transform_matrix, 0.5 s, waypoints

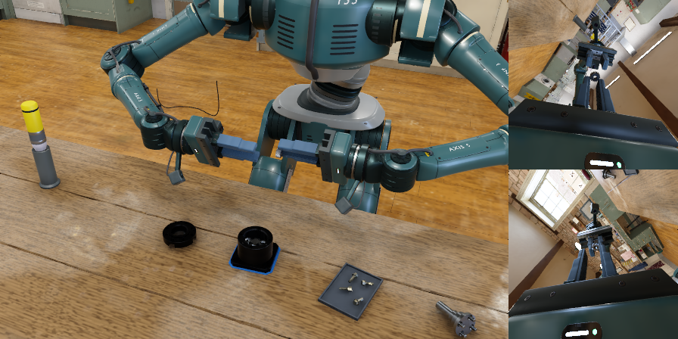R 405 -34 200, 0 100 0, -50 0 -87, 23. L 383 28 209, 0 -100 -2, 48 -1 88, 13. Base. Camera 1140 262 676, -78 -31 -55, -37 93 1
right matrix: 0.866 -0.499 0.000 0.405 0.001 0.000 1.000 -0.034 -0.499 -0.866 0.001 0.200; gripper: 0.023
left matrix: 0.878 0.479 0.000 0.383 0.007 -0.013 -1.000 0.028 -0.479 0.878 -0.015 0.209; gripper: 0.013
base: 0.000 0.000 0.000

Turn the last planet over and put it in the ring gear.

right matrix: 0.867 -0.499 0.000 0.405 0.001 0.000 1.000 -0.034 -0.499 -0.867 0.001 0.200
left matrix: 0.864 0.503 0.002 0.383 0.003 0.000 -1.000 0.011 -0.503 0.864 -0.002 0.212; gripper: 0.008
